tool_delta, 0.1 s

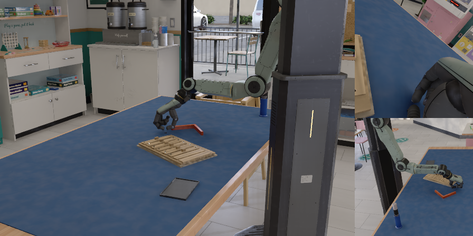R -64 620 1904, -3 99 -11, -99 -2 11, 0, tips 22 43 129, 24 69 131, 8 52 89, -13 49 80. Base. Camera 637, 0 28 96, 100 1 0

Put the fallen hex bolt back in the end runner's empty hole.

R501498500496500526500t500499500i500499500m500500500r500500499 B500500500
